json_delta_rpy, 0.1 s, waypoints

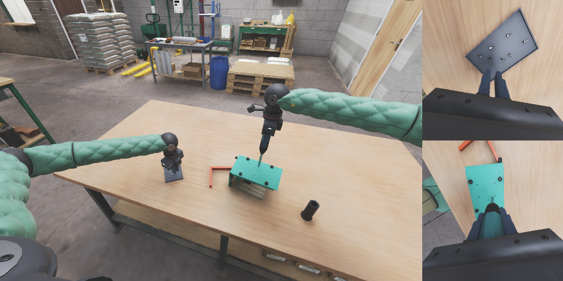R 768 -8 285, -1 1 -100, 100 -1 -1, 34. L 681 406 49, 7 0 -100, 96 -29 6, 11. Base. Camera 146 31 761, 74 24 -63, 31 -95 0

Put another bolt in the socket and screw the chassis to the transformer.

{"right": {"position": {"x": 0.0, "y": 0.2, "z": 1.4}, "rotation": {"roll": 0.1, "pitch": -0.5, "yaw": 0.0}, "grip": 0.00}, "left": {"position": {"x": -1.5, "y": 13.9, "z": -13.3}, "rotation": {"roll": 0.0, "pitch": 4.1, "yaw": 3.1}}, "base": {"forward": 0.4, "left": 0.0, "turn_left": 0.0}}
